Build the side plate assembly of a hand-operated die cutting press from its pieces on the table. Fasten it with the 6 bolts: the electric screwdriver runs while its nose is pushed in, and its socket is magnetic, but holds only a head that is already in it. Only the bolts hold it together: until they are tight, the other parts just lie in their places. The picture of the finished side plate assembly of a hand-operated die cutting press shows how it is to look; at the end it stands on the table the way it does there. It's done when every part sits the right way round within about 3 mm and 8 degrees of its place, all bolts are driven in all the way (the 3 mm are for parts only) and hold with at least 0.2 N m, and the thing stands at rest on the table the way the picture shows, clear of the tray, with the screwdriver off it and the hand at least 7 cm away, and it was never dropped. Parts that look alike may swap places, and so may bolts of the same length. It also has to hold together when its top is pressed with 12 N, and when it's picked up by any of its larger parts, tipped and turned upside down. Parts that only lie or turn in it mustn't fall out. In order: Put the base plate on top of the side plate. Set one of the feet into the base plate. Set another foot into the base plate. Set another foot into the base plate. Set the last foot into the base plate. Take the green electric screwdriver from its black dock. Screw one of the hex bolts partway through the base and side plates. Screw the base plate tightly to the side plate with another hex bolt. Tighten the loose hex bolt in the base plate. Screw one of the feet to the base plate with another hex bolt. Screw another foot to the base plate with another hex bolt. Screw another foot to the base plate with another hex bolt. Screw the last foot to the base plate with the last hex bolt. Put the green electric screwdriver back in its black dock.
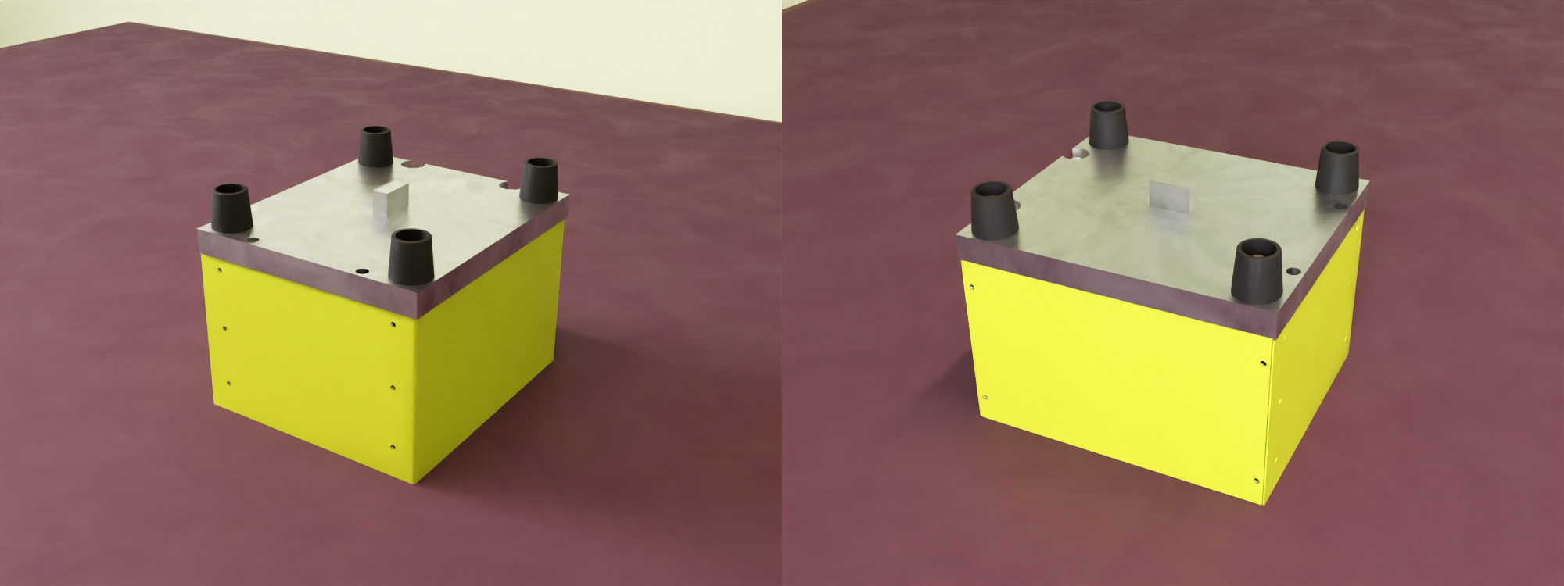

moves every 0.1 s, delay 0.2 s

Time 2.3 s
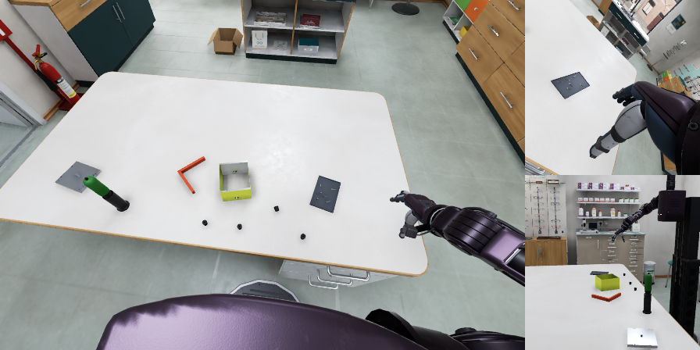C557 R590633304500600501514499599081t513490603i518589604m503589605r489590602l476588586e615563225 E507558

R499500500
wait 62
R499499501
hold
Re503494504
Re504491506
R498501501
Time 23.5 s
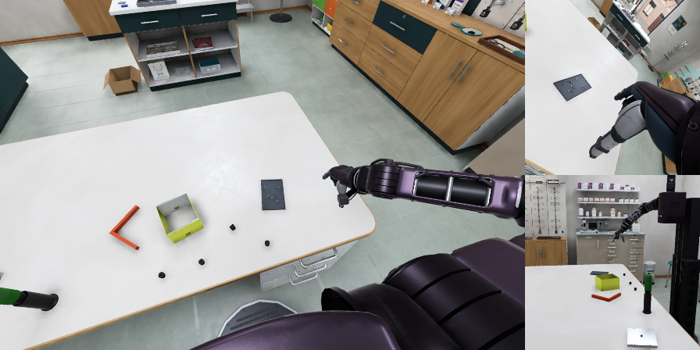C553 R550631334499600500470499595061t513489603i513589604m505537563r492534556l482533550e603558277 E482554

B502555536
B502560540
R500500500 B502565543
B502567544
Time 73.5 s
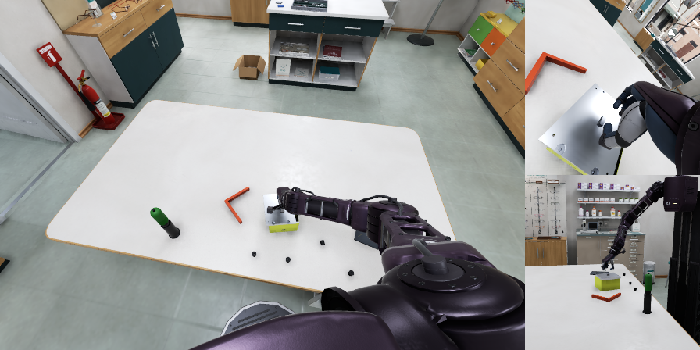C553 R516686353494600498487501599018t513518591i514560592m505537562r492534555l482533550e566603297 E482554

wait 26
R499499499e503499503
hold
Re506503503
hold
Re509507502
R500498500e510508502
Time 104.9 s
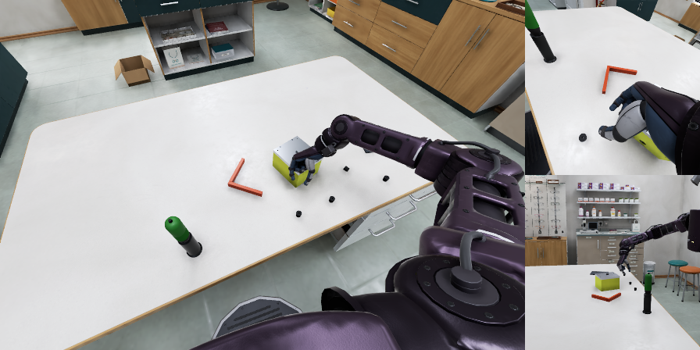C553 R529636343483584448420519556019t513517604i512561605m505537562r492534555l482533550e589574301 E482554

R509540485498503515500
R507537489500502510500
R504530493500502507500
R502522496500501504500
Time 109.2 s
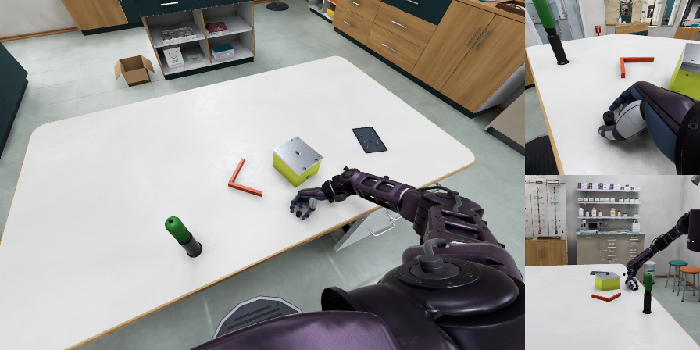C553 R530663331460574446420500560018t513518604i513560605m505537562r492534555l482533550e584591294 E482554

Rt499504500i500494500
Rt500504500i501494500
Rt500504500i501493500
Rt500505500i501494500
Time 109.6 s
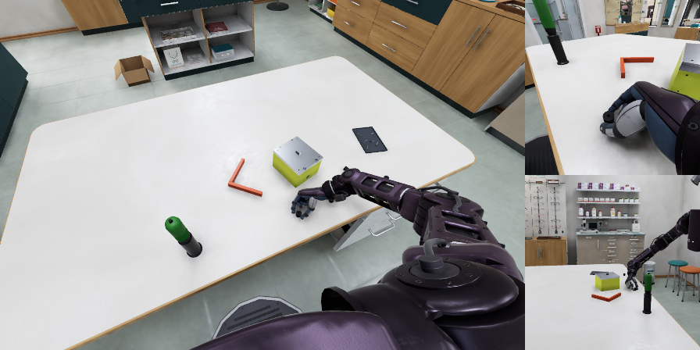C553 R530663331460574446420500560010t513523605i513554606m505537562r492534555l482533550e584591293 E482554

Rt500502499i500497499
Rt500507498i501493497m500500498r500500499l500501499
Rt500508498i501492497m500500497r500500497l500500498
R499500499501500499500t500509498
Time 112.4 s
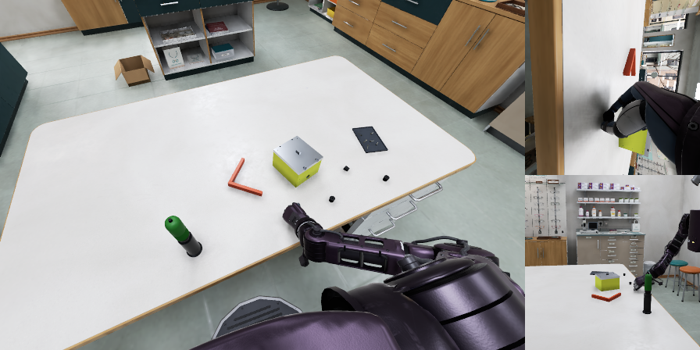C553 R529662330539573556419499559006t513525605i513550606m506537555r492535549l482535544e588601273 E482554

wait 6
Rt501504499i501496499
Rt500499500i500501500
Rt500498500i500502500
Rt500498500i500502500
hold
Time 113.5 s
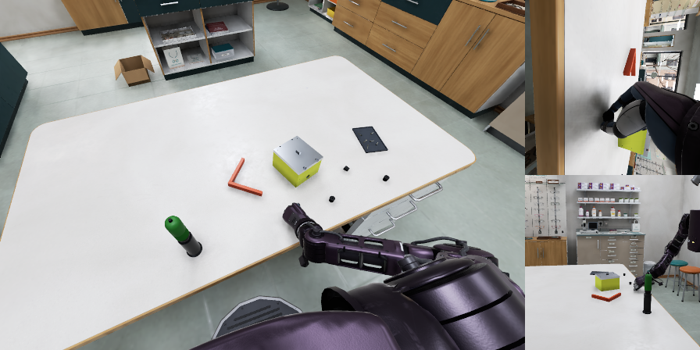C553 R529662330540573556419499558008t513523605i513551606m506537555r492535549l482535544e588601273 E482554

hold
R499500500499500501500t500499500i499505500m500499502r500500502l500499501
R499500500497500502500m500500504l501498503
R499499501492500506500m500500503r500497503l500499504
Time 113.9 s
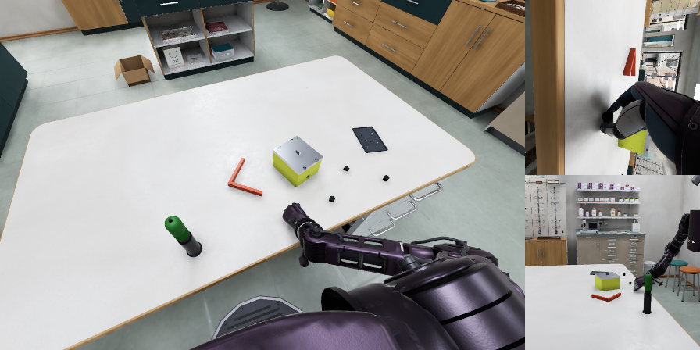C553 R529662330539574555419499558010t513522605i513553606m506537555r492535549l482534544e588601273 E482554

R500498501487500510500i500501499m500500502r500498503
R501498502481500514500m500500502r500499503l500499502
R502498503475499517500r500500502l500500501
R503499504471499520500t501500500m500500502r500500502l500500502
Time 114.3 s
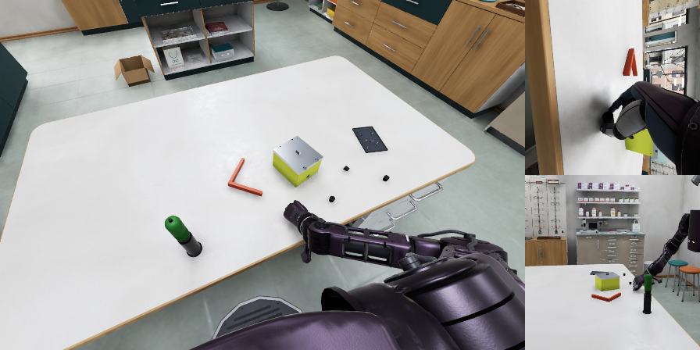C553 R529662330529586542419499559012t512522605i513556605m506536559r492533553l482533548e592596277 E482554

R503499504470500521500
R502499503473501519500m500500502r500501501
R502500503480501515500t502500500e500475523
R501500502486500511500
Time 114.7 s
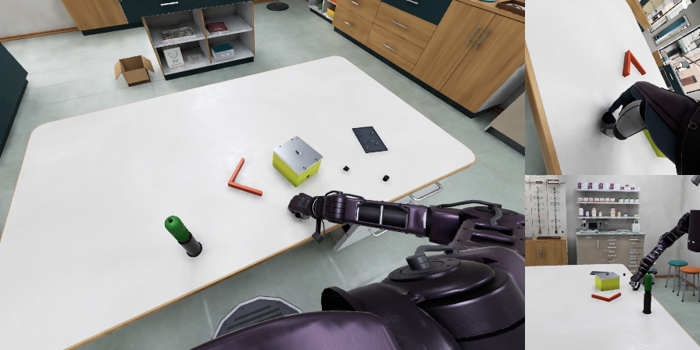C553 R529662330503600505419500558012t512522605i513557605m506536561r492533555l482533550e595583286 E482554

R501500502488500509500
R502500502487501508500
R502500503486501509500
R501501502484501511500e496513497
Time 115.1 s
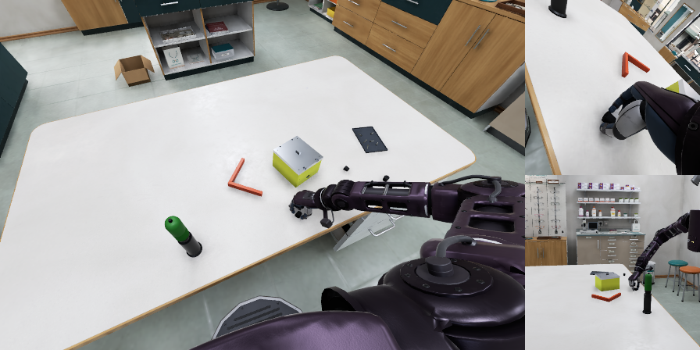C553 R530662331490599487419500559012t514522604i513557605m506536562r492534555l482533550e594577293 E482554

R500501501483500513500t499500500
R500501501482500514500
R499502501481500515500
R499502501481500515500t499499500
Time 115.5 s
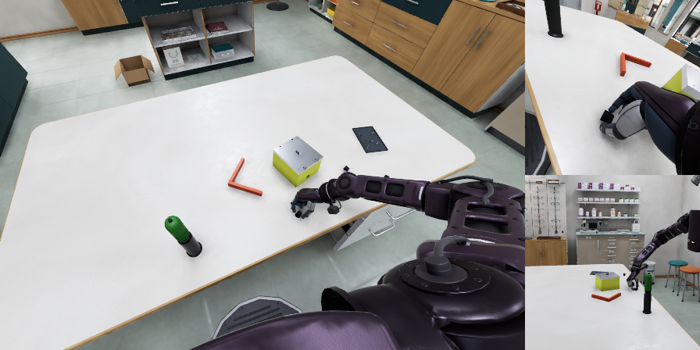C553 R530662332474590465420500560012t513523604i513557605m506536562r492534555l482533550e591582293 E482554

R499502500484500512500
R499502500490500508500
R499501499495500503500
hold
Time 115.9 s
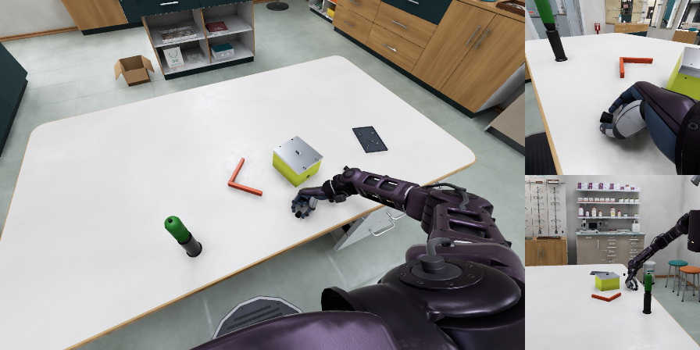C553 R530662332460576448420499560013t513522604i513557605m506536562r492534555l482533550e585590294 E482554

R498500498499499500500
hold
R499500498500500500500
hold
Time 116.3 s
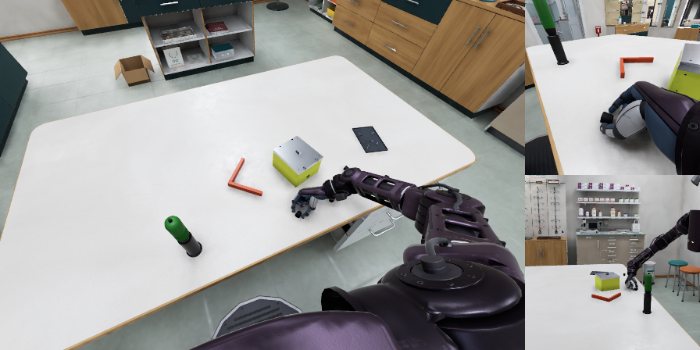C553 R530662332460574446419499559012t513522604i513557605m506536562r492534555l482533550e584590294 E482554

hold
Rt499500501
Rt500504500i500496500
Rt500505500
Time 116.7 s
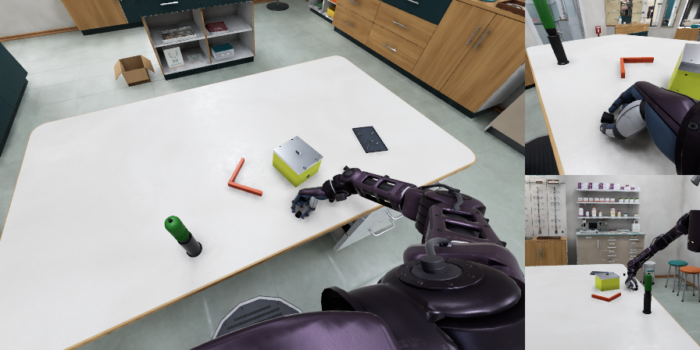C553 R530662331460574446420499560012t513522604i513557605m506536562r492534555l482533550e585590294 E482554

Rt500506500i500496500
Ri500496500
Rt500501499i500499500
R499501500t500506498i501496499
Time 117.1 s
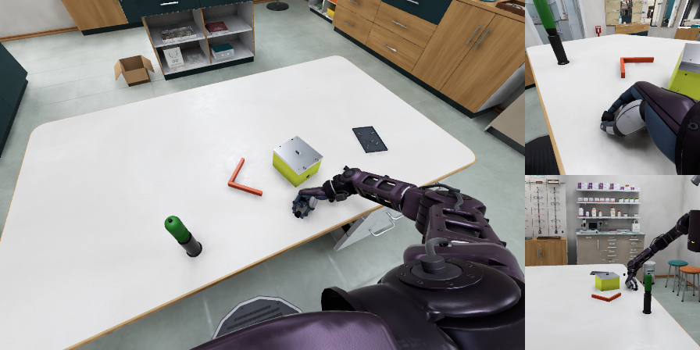C553 R530662331460574446420500559007t513526605i513553605m506536562r492534555l482533550e585590294 E482554

Rt500508498i501493498m500500497r500500497l500500498
Rt500508498
Rt499508498i501493498l501500498
Rm500500497r500500498l501500498
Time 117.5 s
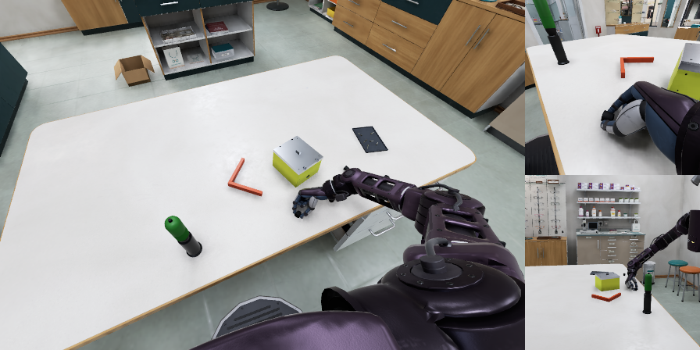C553 R530662332460574446420500559006t514526605i513552605m506537559r492534553l482533548e585590294 E482554

Rr500500498
Rm500500497r500500498l500500498
Rr500500498l500500498
Rm500500498
Rm500501498r500501499l500501499
hold
Rr499501499
Rl500501499
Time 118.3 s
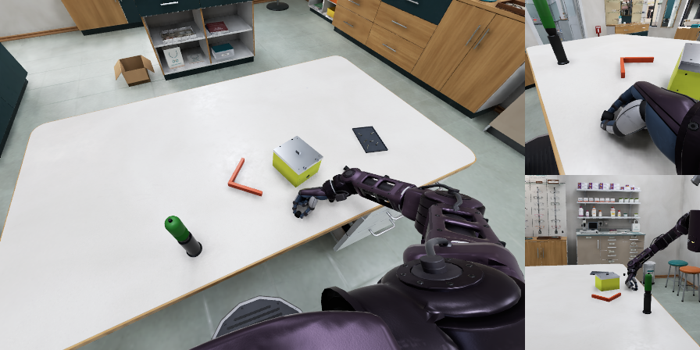C553 R530662332460574446420500559006t514527605i513552605m506538554r491535548l482535544e585590294 E482554

hold
hold
hold
hold
hold
Ri501493498
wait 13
Rt498508498
hold
hold
R499500499501500499500
R499499499504500497500
R498498498508500494500
R498497497513500490500
R498496497518500486500
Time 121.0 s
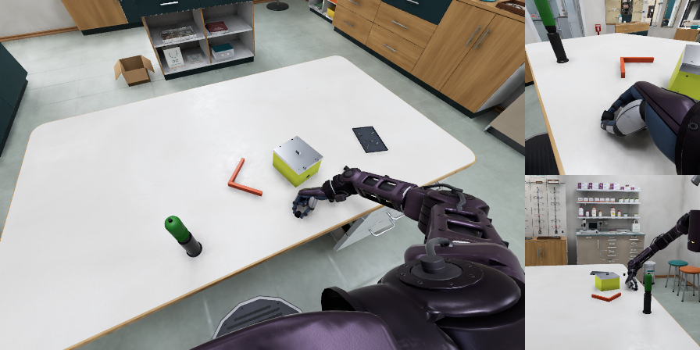C553 R530662331463579450420500560006t513527605i513552605m506538554r491535548l482535544e587588293 E482554

R498496496523500483500
R497496496524500483500t500507498e513469505
R497495496520500487500t501507498
R497496497515499491500
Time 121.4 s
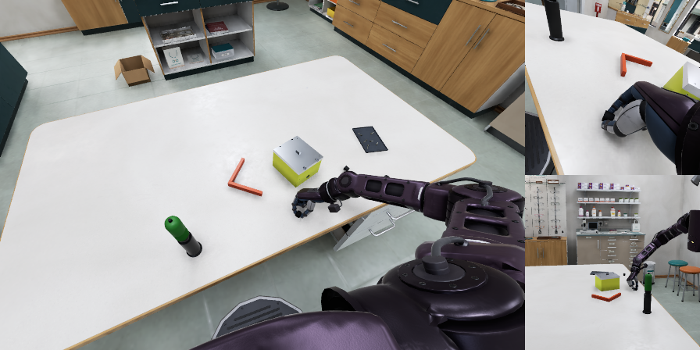C553 R530661331482595475420501560006t512527605i513552605m506538554r491535548l482535544e593578293 E482554

R497498497512499492500
R497499497511499492500
R497499497514500490500e505517481
R497499497519500486500
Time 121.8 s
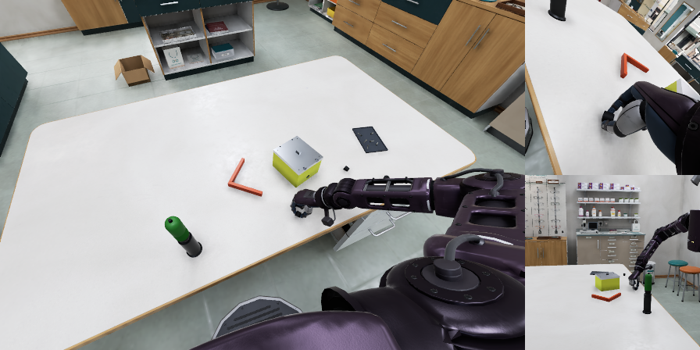C553 R529660330494600493419499558006t512527604i513552605m506538554r491535548l482535544e595576292 E482554

R498499497524501483500
R497498497527500481500
R497498497529500480500
R497498497529500480500t502507498
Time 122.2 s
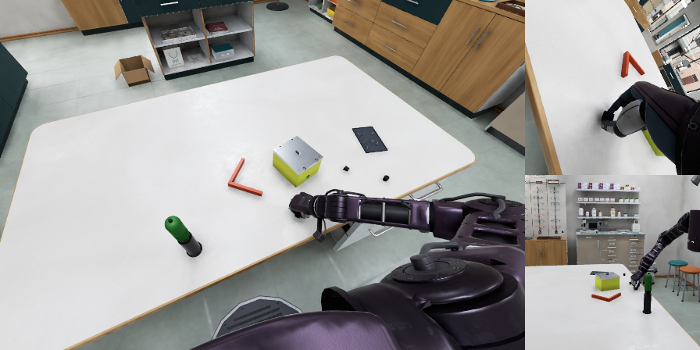C553 R529660330515596522419500558006t512527604i513552605m506538554r491535548l482535544e595585284 E482554

R497497498527501481500
R497494501524500483500
R497490505520500485500
R497485511514500489500t500507498
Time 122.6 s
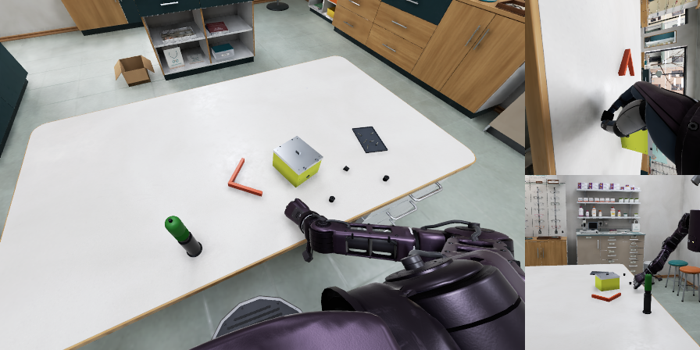C553 R529658330538575554419499559006t513527604i513552605m506538554r491535548l482535544e591597277 E482554

R498481516509500493500
R498475521
R499471524
R498471525500500499500t501507498
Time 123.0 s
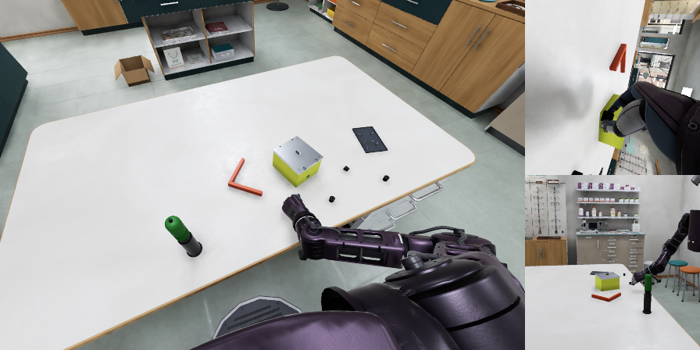C553 R529650337545562564419499558006t513527604i513552605m506538554r491535548l482535544e588598279 E482554

R498472527
R498474529
R499476530
R499478532
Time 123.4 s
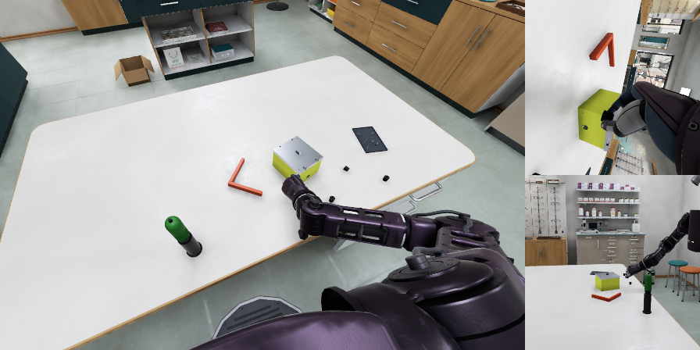C553 R528638348546562564419499558006t513527604i513552605m506538554r491535548l482535544e589594285 E482554

R499480533
R499483534
R500485534
R500487535
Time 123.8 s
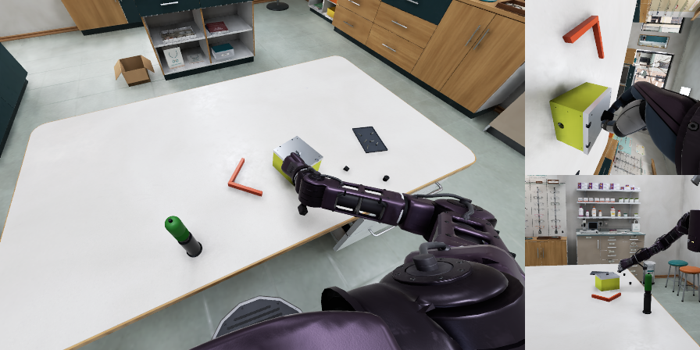C553 R529630361546562564419500558006t513527604i513552605m506538554r491535548l482535544e587591291 E482554

R499490535
R499492536
R500494537
R500495537
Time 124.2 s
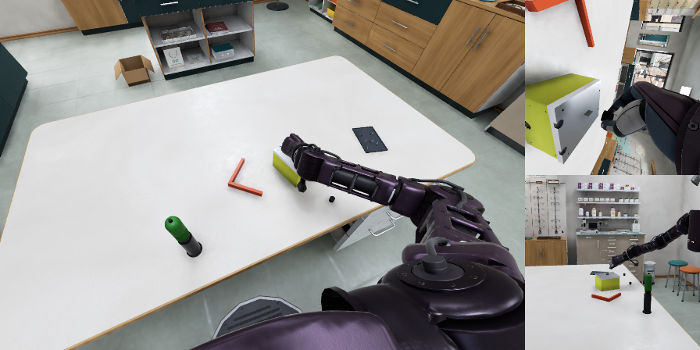C553 R529626376546562564419500558006t513527604i513552605m506538554r491535548l482535544e582589298 E482554

R501498536
R502502534
R503507530
R504510522
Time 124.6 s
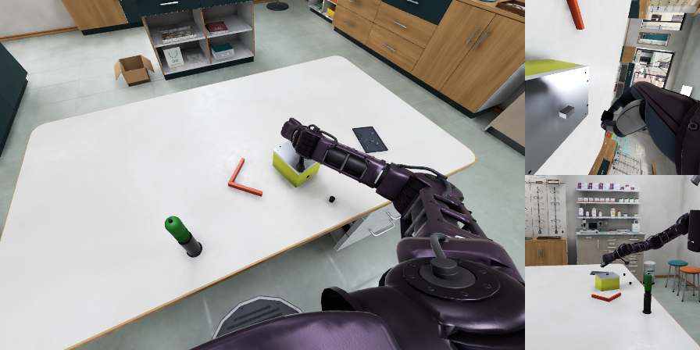C553 R530626391546562564419500559006t513527604i513552605m506538554r491535548l482535544e576588304 E482554

R505511513
R504511505
R503508500
hold
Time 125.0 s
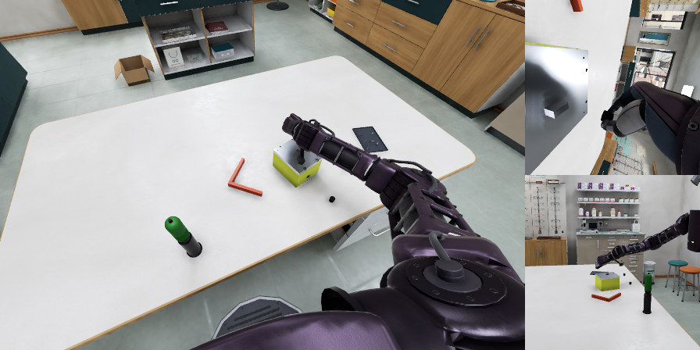C553 R532630397546562564419500558006t513527604i513552605m506538554r491535548l482535544e572589306 E482554

hold
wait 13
R499501499i501492498
R500502500
R500505500
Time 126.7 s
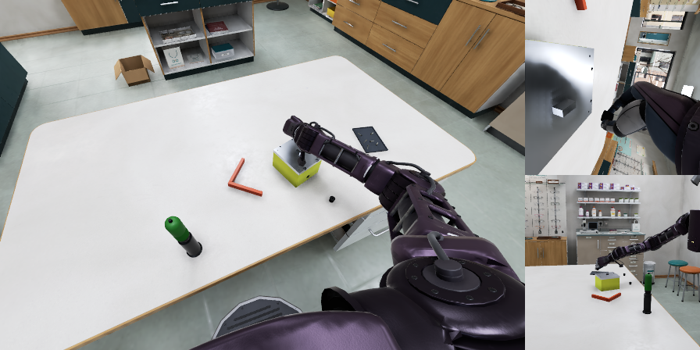C553 R532631397546562564419499558006t513527604i513552605m506538554r491535548l482535544e572590305 E482554

R500507500
R500509499
R500510499
R499510499
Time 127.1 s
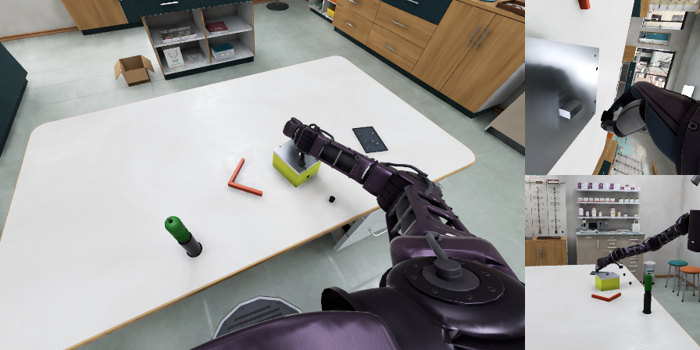C553 R532634398546562564419499558006t513527604i513552605m506538554r491535548l482535544e571591305 E482554

R499508499
R500505499
R499503499
R499501499
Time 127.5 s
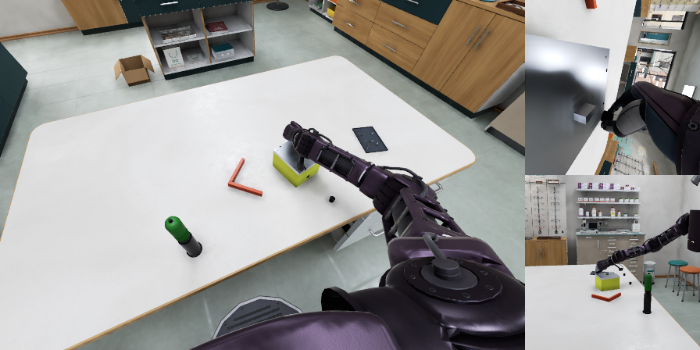C553 R532638398546562564419499558006t513527604i513552605m506538554r491535548l482535544e569593305 E482554

hold
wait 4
Rt501503499i501496499
Rt500501500i500499500
Rt500498500i500502500
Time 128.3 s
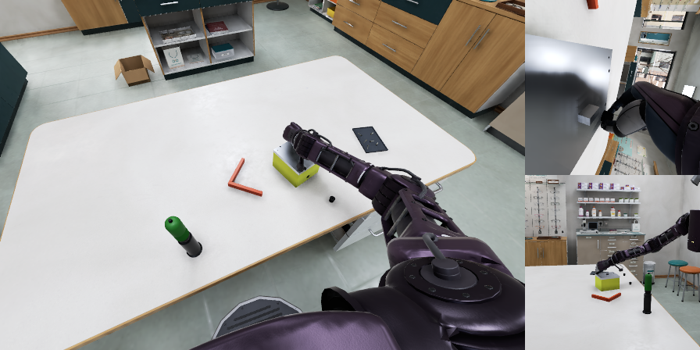C553 R532638398546562564419499558006t513527604i513552605m506538554r491535548l482535544e569593305 E482554

Rt500496500i500504500
Rt500494500i500506500m500500502r500500502l500500501
Rm500499505r500498503l500498502
Rt499498500m500500505l501498503
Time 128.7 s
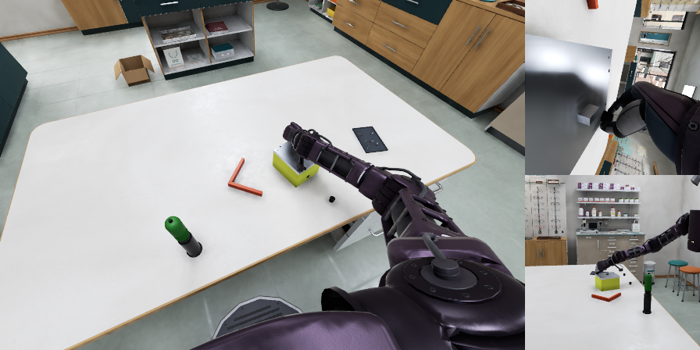C553 R532638398546562564419499558011t513523605i513555605m506538554r491535548l482535544e569593305 E482554

Rm499500505r501498503l501498503
Rm499500504r500500502
R500497499i500499500r500500502
R500494499l500500501
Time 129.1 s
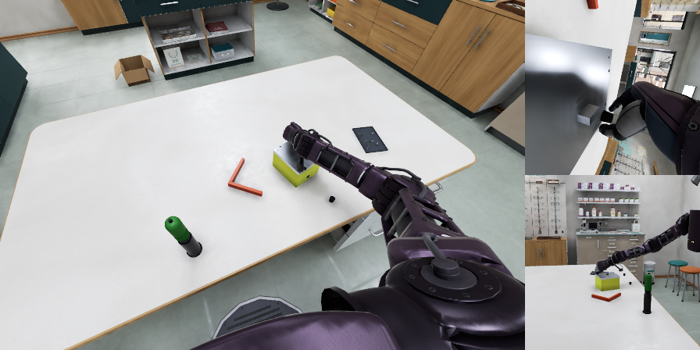C553 R532638398546562564419499558016t513520605i513559606m505537560r492533552l483532547e569593305 E482554

R500489499r500500502l500500501
R499485499l500500501
R499483499l500500501e507490503
R499483499r500501501
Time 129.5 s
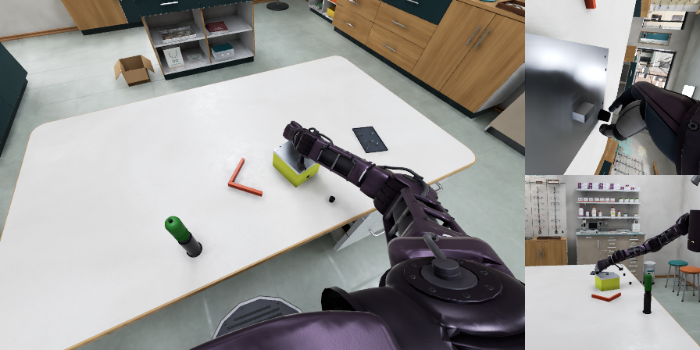C553 R532635398545562564419499558015t513520605i513559606m505537562r492533554l482532548e571591305 E482554

R500484500
R500489499l500501501
hold
R499498499
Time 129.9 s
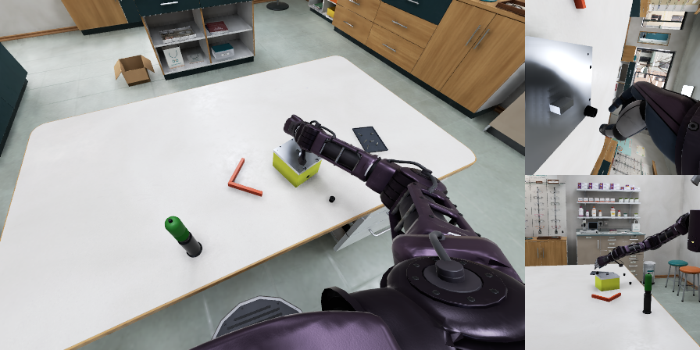C553 R533629398546562564419499558015t512520605i513559606m505537562r492534555l482532549e573588306 E482554

hold
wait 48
R500499498498502502500
R501499496494503503500t500499500i499500500
R502499494490505506500
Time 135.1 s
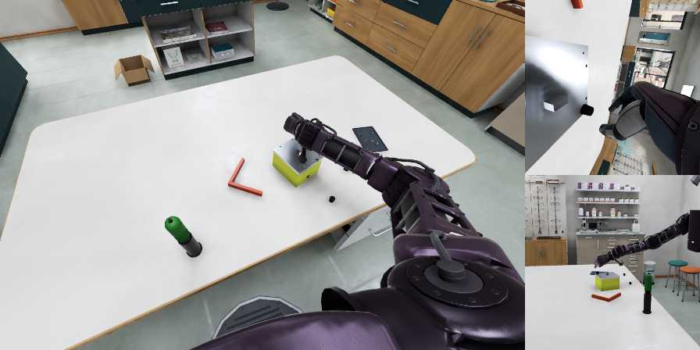C553 R533629398546562564419499559015t512520605i513559606m505537562r492534556l482533550e573588306 E482554

R504499492485507508500i500501500
R505498490481509510500
R506497487478510512500
R506496484477510513500
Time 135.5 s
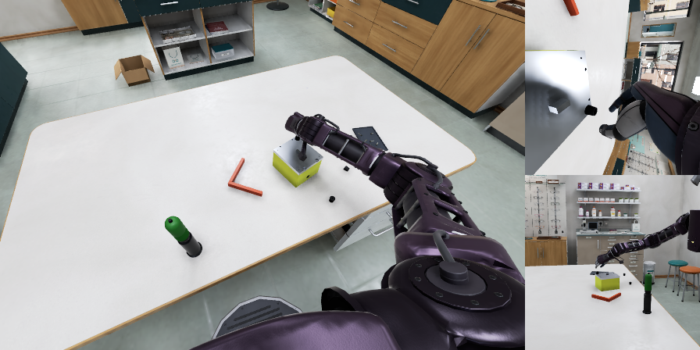C553 R534629395544575549424502565016t512519605i513559606m505537562r492534556l482533550e574584308 E482554

R507496482477509514500t500499500
R508497479477509516500
R508497477478508517500i499501500
R508498473478507518500
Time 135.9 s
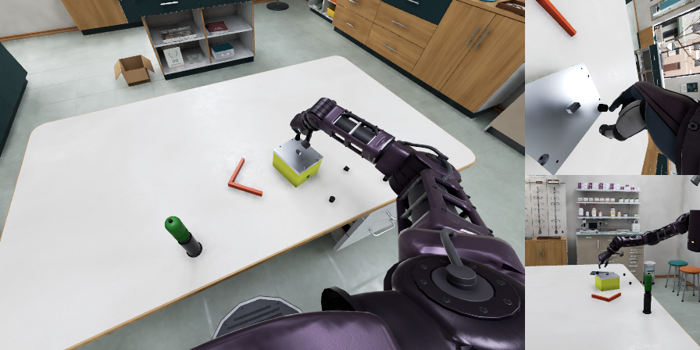C553 R536629388532593517432510572017t512519605i513560606m505537562r492534556l482533550e576580309 E482554

R508499469479506519500i500501500
R508500464481505520500
R508502461482505521500
R509505459484504522500
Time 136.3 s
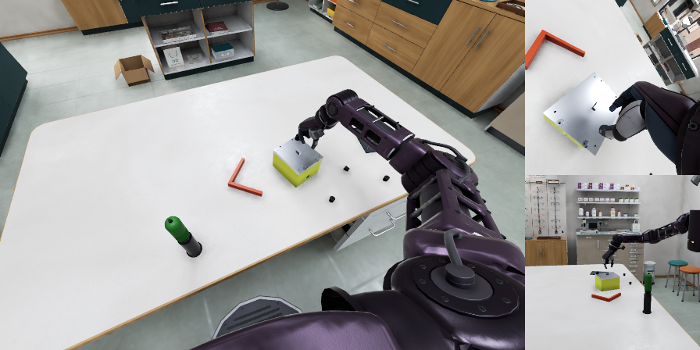C553 R539629375507599486436515575018t512519605i513561606m505537562r492534556l482533550e582579305 E482554

R509509457486504523500
R509514457488504522500
R507520459490504520500
R505527463492504518500e514507475
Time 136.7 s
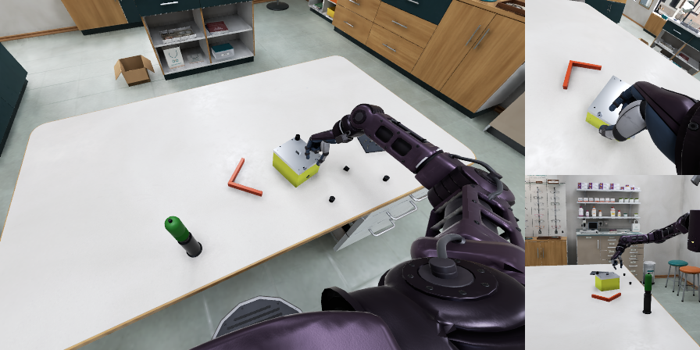C553 R541631358476591467436511576018t512519605i513561606m505537562r492534556l482533550e592580294 E482554

R504531467495503515500
R503531473496502512500
R502528479497502510500
R501521486498502507500
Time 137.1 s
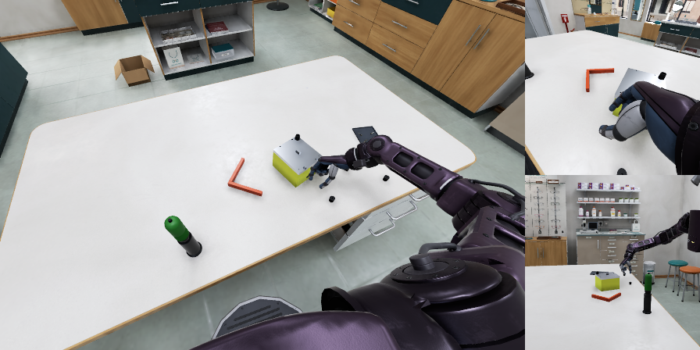C553 R543641344455580460437503578018t512519605i513561606m505537562r492534556l482533550e596584285 E482554

R501514490499501504500
R500507495
hold
hold
